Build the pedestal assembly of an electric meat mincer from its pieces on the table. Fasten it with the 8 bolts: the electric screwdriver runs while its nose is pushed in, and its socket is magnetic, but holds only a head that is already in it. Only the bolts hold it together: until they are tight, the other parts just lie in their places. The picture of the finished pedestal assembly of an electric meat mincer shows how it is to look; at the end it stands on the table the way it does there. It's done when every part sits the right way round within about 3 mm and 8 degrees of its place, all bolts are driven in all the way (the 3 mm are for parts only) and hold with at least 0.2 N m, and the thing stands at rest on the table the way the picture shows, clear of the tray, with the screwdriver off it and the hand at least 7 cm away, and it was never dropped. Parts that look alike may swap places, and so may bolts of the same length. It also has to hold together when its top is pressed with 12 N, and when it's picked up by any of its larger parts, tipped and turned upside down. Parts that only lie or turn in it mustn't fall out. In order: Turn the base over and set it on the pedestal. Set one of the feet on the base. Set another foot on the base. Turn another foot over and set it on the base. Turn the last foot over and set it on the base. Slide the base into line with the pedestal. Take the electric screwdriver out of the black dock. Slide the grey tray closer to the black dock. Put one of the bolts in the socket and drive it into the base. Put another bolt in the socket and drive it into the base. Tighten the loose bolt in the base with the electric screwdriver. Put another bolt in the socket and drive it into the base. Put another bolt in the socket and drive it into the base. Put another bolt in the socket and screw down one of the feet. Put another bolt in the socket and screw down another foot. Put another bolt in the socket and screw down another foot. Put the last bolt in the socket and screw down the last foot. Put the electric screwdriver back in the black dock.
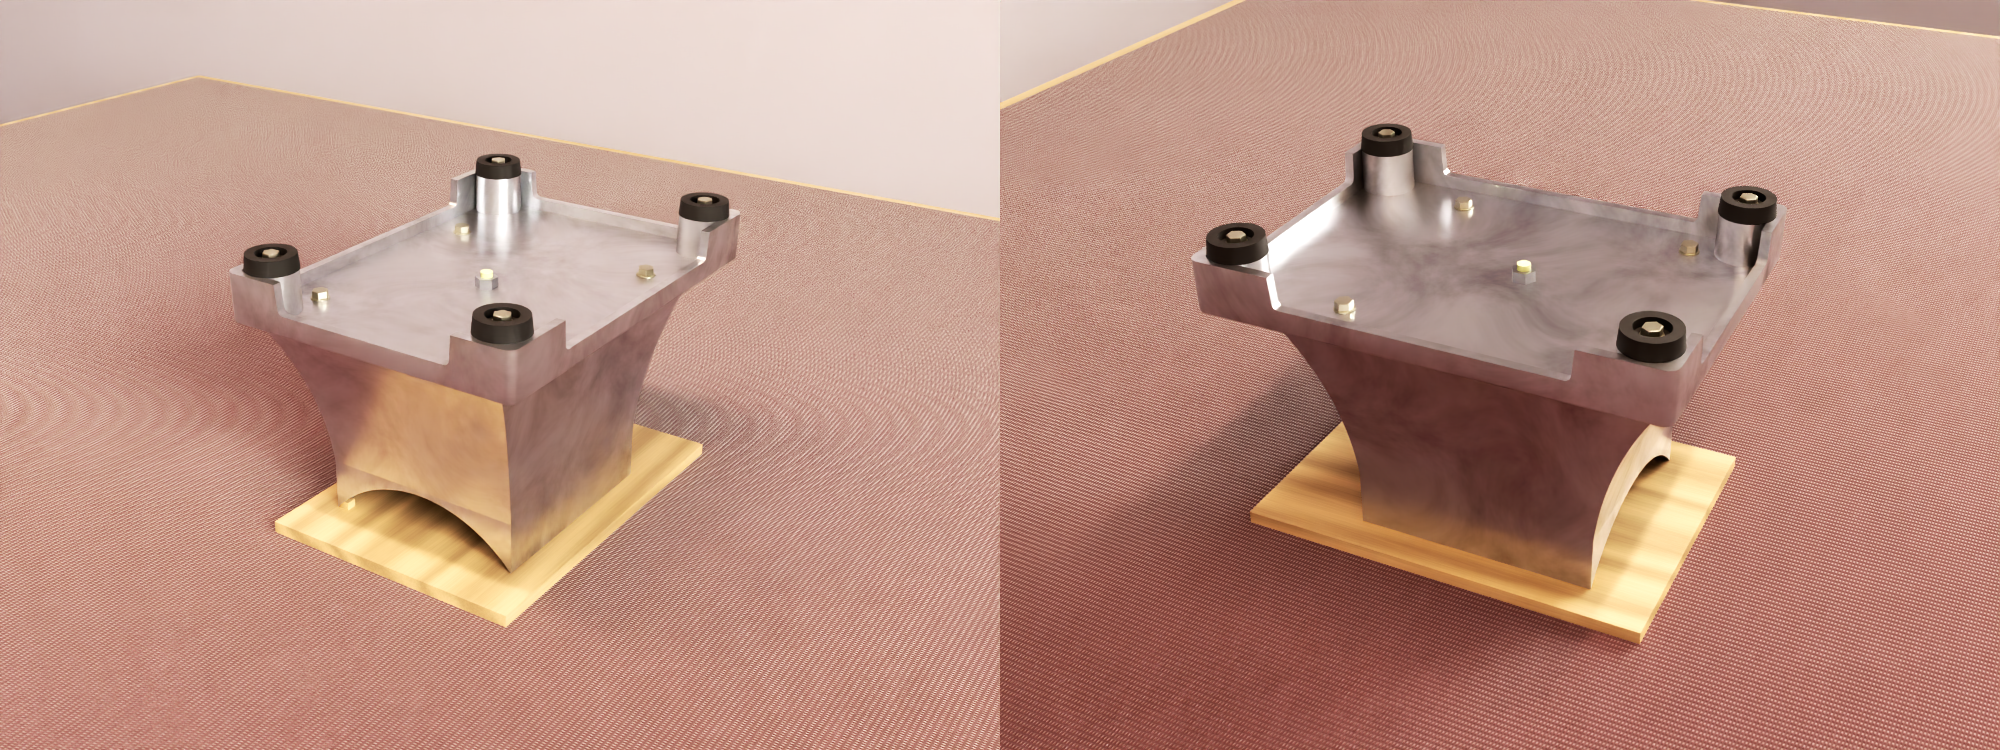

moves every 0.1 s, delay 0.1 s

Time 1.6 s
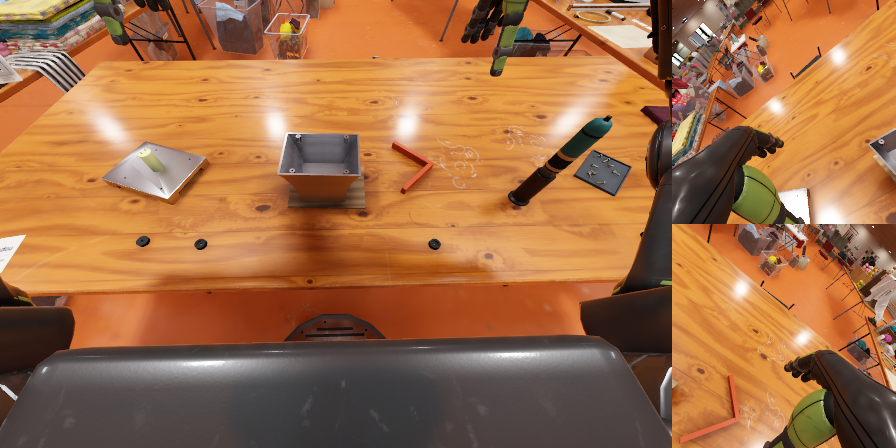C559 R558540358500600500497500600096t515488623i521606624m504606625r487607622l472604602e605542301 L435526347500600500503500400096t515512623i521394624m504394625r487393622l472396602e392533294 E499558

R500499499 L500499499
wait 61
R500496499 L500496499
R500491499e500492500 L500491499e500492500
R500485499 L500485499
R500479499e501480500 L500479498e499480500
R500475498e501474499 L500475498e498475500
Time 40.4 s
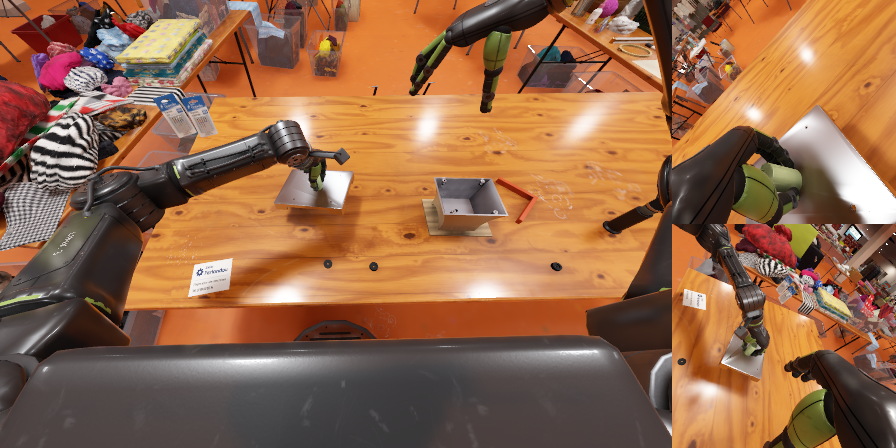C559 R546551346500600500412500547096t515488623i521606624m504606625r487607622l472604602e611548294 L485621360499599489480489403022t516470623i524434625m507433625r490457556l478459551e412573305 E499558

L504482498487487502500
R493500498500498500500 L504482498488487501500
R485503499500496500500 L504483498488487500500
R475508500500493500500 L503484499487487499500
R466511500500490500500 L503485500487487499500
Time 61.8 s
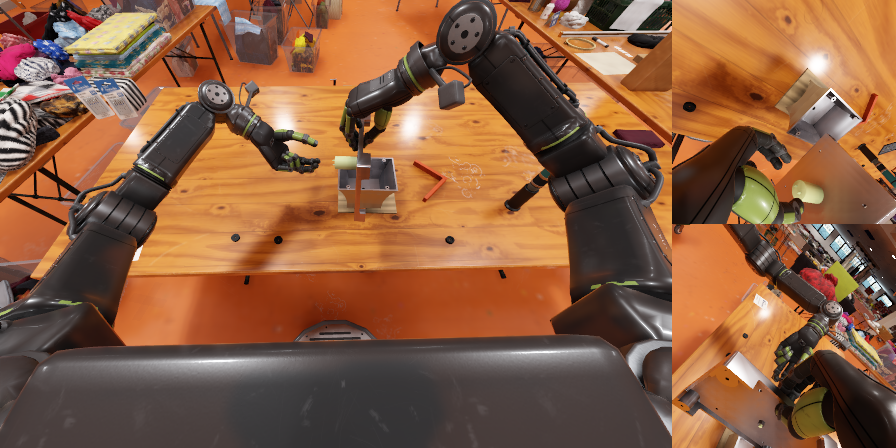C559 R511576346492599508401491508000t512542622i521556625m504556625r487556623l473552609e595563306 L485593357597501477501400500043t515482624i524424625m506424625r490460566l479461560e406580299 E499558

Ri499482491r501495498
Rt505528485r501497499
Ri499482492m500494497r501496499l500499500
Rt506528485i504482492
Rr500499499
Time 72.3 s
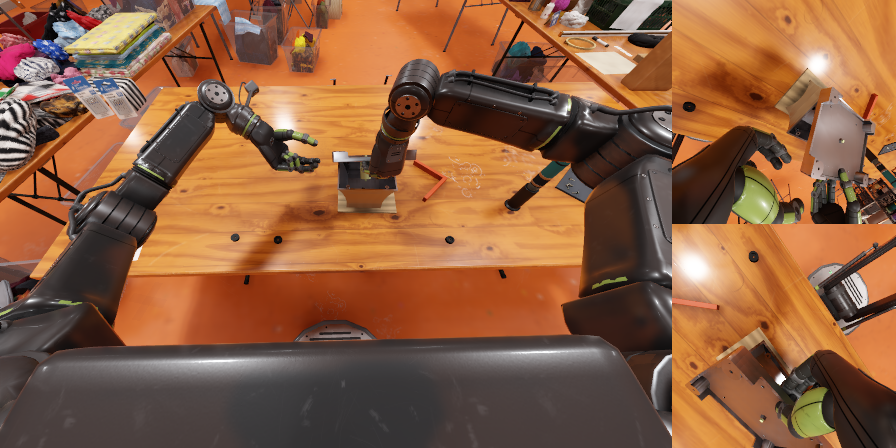C559 R525599360478565573515576437000t513545621i519557625m503556625r487556624l473553609e595550307 L485593357597500477501400501043t515482624i524424625m506424625r490460566l479461560e406580299 E499558

R500513488510500500500l500499500
R501514486511500500500t505523488i501480491m501493497r501492496
R501515486511500500500
R500516487512500500500t505524487i502479490m501491496r501496499l500501500
R499516488511500500500t505525486m501490495l500502500
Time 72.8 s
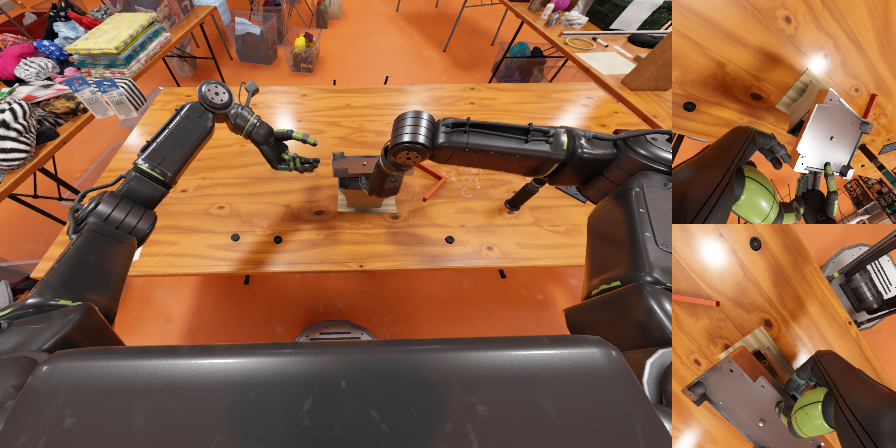C559 R525607355477550584515587452000t513545621i517557625m503556625r487555623l473552609e599555305 L485593358597500477501400501043t515482624i524424625m506424625r490460566l479461560e406580299 E499558

R500515489510500500500t505524487m501491496r501497500l500501500
R500514490510500500500r500499500l500499500
R501514491509500500500i499479490
R501513492508500500500r500501500
R501511492507500500500t504524487
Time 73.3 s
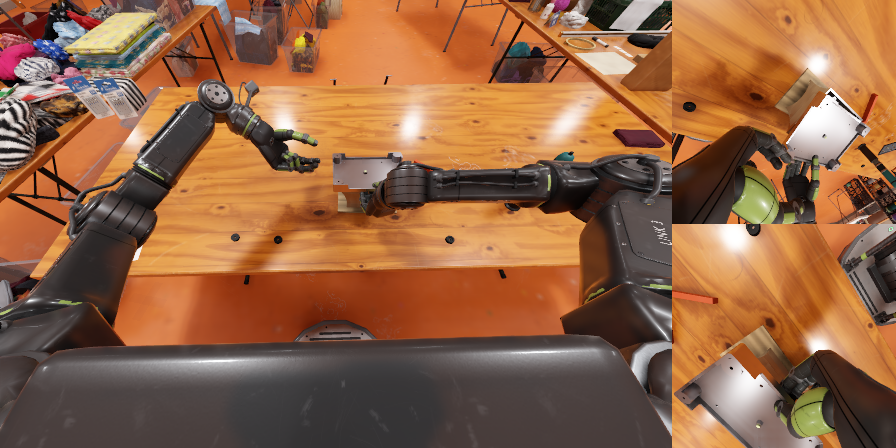C559 R525615350477534591515594469000t515545621i519557625m504556625r487556624l473553609e601563303 L485593358597500477501400501043t515482624i524424625m506424625r490460566l479461560e407580299 E499558

R500510493506500500500r500499499
R499508495505500500500m501491495r500497499
R499506496505500500500
R499505497504500500500
R500503498503500500500r500499500
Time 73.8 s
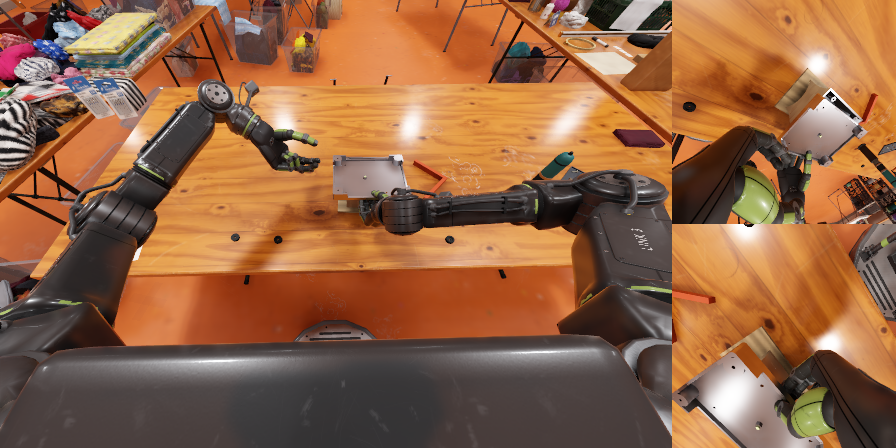C559 R525620348477524594514597479000t514546621i519557625m504556625r487556624l473552609e600568301 L485593358597500477501400501043t515482624i524424625m506424625r490460566l479461560e407580299 E499558

R500501498
Rt505524487r500500499
Rr500501500
Rr500499500
Rt504522488i501480491m501493497r502491496
Rr501493497
R501500499499500499500t502514493i500488494m500495497r500501500l500502500
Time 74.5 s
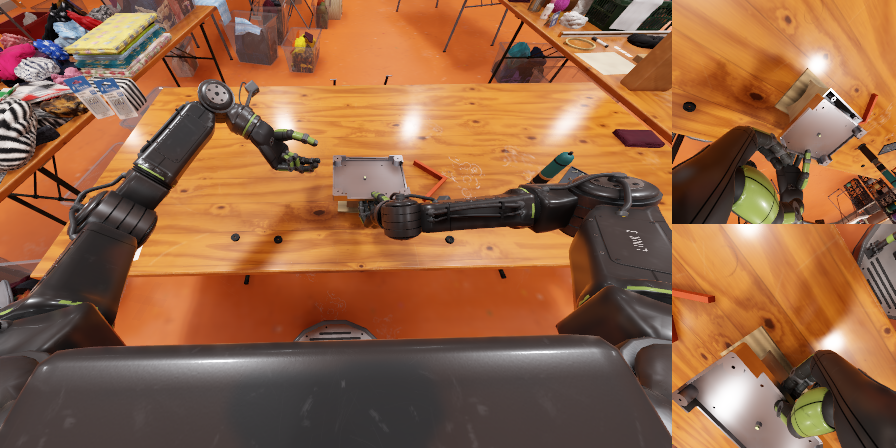C559 R525621348477522595514597481000t515546621i519557625m504556625r487556624l473552609e600570301 L485593358597500477501400500043t515482624i524424625m506424625r490460566l479461560e407580299 E499558

Rt499502499i498497499m499500500r500503501l500501500
Rt498497501i497503501m499503501r500504501l500502500
Rt499495501i498505501m500505501r500505500l500504500
hold
Ri499502500m500502500
